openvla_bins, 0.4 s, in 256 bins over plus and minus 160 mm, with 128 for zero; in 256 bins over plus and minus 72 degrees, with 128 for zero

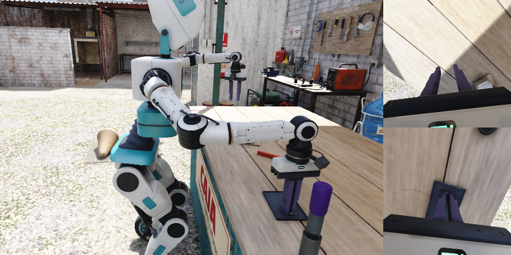R 296 248 763, -3 95 31, -99 2 -17, 7. L 277 -188 1615, 2 94 33, 82 18 -55, 39. Base. Camera 479, 3 -95 -31

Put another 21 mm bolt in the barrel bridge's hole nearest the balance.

128 119 125 128 128 128 0 128 128 128 128 128 128 77 128 128 128
